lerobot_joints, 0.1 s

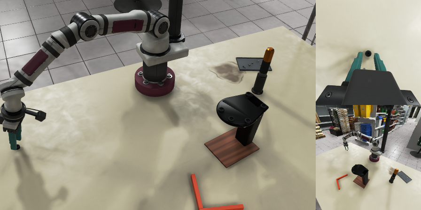R joints 74 67 53 -29 61 36, 125 -575 33, -12 -21 -97, -88 47 1, 30. Camera 937 -445 871, -65 32 -69, 42 91 2
{"j1.pos": 73.5, "j2.pos": 66.9, "j3.pos": 52.6, "j4.pos": -29.1, "j5.pos": 60.6, "j6.pos": 35.6, "grip.pos": 37}

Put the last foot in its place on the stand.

{"j1.pos": 74.9, "j2.pos": 71.1, "j3.pos": 45.3, "j4.pos": -26.8, "j5.pos": 66.2, "j6.pos": 29.5, "grip.pos": 37}
